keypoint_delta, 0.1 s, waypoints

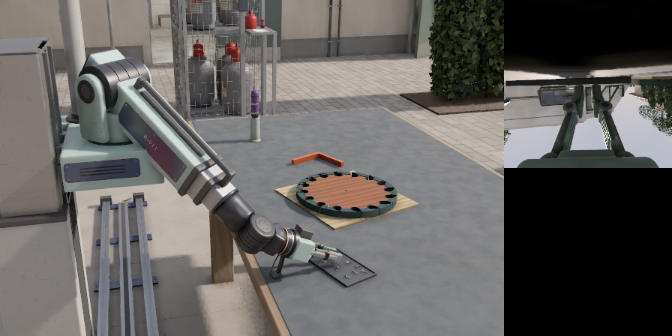R 194 701 1194, 83 44 33, -37 0 93, 13. Base. Camera 728, 0 37 93, 100 1 0

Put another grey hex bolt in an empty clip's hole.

R501505498499500505498500505 B500499500
